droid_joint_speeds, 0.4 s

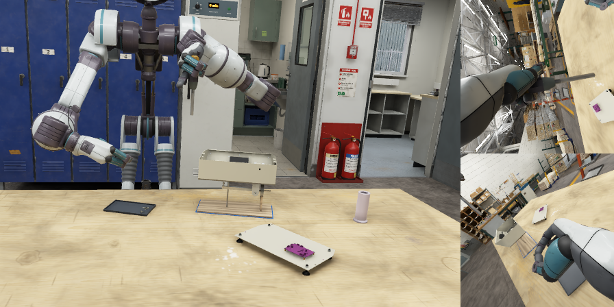R joints 53 17 -18 69 87 -80 5, 756 -53 163, -51 74 -43, 85 52 -11, 0, tips 24 49 133, 29 65 136, 9 55 81. L joints 71 40 -47 119 7 -77 -12, 799 202 451, 68 60 -42, -69 71 -11, 0, tips 85 -118 98, 31 -45 89, 7 -49 79. Torso joints 518. Base. Camera 2123 26 532, -95 19 -24, 18 98 6

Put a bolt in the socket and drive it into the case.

[0.12, 0.05, -0.38, 0.01, -0.54, 0.12, -0.63, 1.00, 0.000, 0.000, 0.000, -0.001, 0.003, 0.002, 0.000, 0.000, 0.000, 0.00, 0.00, 0.00, 0.00, 0.00, 0.00, 0.00, 1.00, 0.000, 0.000, 0.000, 0.000, 0.000, 0.000, 0.000, 0.000, 0.000, 0.000, 0.000, 0.000, 0.000]
